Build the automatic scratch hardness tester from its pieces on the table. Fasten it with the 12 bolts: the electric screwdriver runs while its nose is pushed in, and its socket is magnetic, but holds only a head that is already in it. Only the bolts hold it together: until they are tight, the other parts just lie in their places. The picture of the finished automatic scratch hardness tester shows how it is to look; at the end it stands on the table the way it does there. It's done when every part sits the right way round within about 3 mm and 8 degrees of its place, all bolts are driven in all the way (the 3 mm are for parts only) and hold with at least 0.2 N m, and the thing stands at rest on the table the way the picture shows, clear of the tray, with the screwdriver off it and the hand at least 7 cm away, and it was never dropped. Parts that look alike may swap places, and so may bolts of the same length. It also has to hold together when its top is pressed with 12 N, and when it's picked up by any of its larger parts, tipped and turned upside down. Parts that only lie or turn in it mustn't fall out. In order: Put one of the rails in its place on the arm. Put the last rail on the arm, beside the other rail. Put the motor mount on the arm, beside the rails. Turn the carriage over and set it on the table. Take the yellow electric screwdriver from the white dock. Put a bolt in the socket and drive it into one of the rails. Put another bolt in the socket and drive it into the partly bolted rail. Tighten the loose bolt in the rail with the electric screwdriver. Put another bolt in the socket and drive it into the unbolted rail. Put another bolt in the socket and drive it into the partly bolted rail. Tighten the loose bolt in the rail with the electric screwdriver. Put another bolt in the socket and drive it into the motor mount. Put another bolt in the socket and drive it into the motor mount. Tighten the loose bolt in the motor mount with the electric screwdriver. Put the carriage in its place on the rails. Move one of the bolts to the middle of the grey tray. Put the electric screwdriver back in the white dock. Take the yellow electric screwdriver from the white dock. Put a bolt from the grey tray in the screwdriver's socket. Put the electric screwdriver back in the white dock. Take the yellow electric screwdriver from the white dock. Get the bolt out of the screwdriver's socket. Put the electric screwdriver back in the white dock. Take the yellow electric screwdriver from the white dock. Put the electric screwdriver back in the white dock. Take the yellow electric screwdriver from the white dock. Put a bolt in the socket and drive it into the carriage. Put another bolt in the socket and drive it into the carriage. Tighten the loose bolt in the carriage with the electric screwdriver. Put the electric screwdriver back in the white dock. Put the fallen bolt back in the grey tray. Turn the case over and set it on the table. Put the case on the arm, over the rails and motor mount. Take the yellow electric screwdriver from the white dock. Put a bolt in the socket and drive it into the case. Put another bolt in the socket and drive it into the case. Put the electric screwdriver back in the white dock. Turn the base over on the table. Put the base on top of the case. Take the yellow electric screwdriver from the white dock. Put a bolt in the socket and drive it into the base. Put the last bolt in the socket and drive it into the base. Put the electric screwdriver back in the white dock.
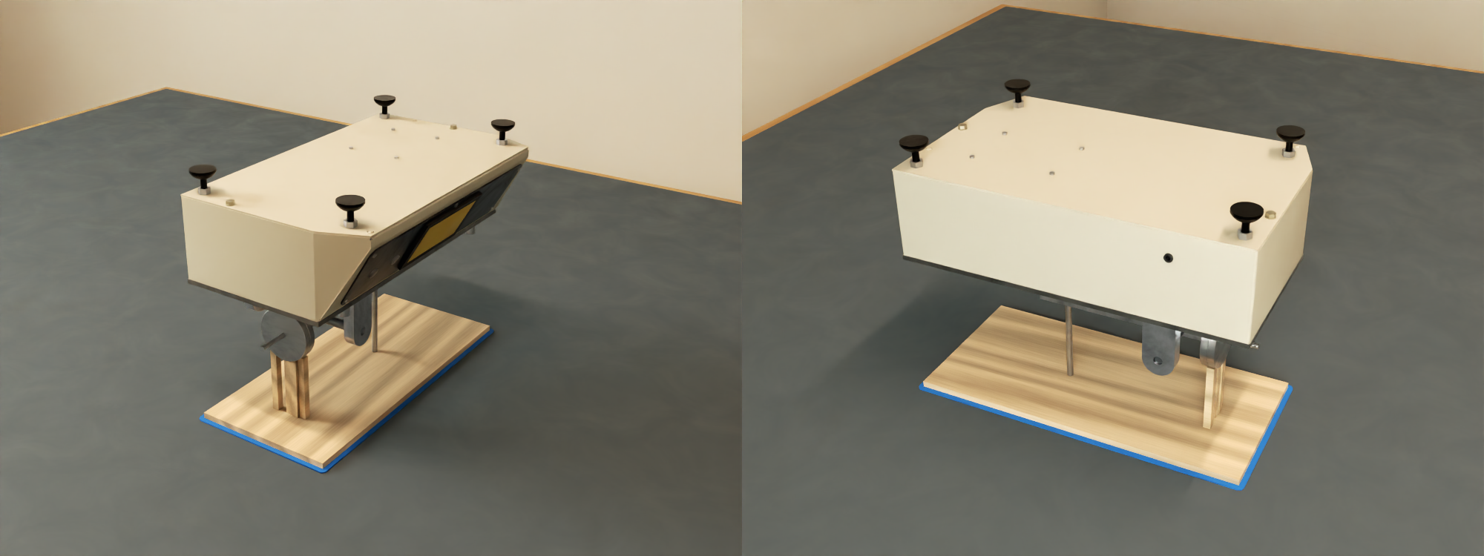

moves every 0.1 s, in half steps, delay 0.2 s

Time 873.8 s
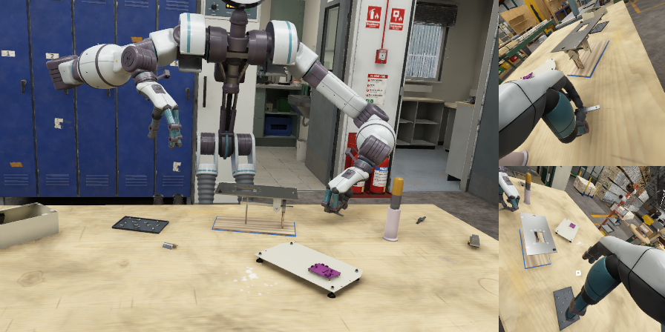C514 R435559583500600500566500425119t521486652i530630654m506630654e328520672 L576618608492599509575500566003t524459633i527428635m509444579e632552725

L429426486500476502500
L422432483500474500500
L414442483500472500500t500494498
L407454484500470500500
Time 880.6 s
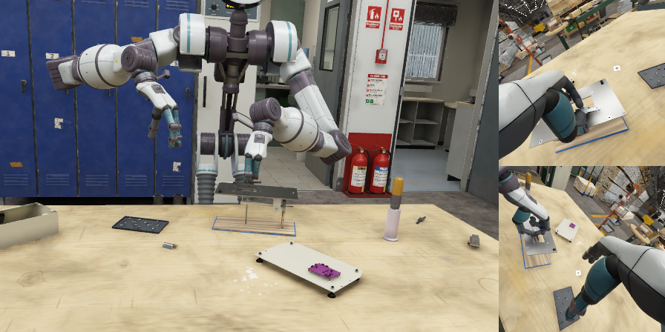C514 R435559583500600500566500425119t521486652i530630654m506630654e328521672 L502593592487599499497500600003t524460634i528429636m509444579e588580693

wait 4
L500502500500496500500
L502506498502492502500
L502512498501490504500
L502514498499488504500
L502514500499490504500e496506511
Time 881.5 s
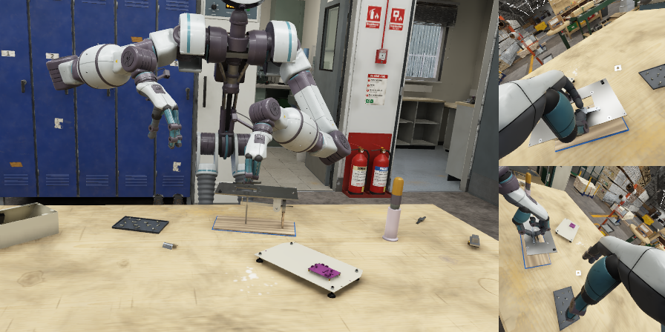C514 R435559583500600500566500425119t521486652i530630654m506630654e328521672 L502594592487599499494500600003t524460634i528429636m509444579e587580693

L502510500500492502500
L502508500
L500508500
L500506500500500500500t501492497
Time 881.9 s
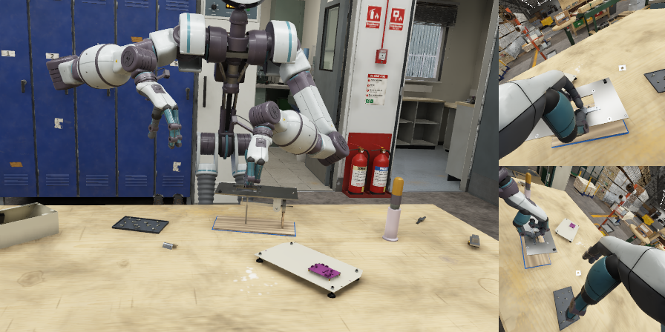C514 R435559583500600500566500425119t521486652i530630654m506630654e328520672 L502596592484599498487500599003t524460634i528429636m509444579e586582695

hold
hold
hold
hold
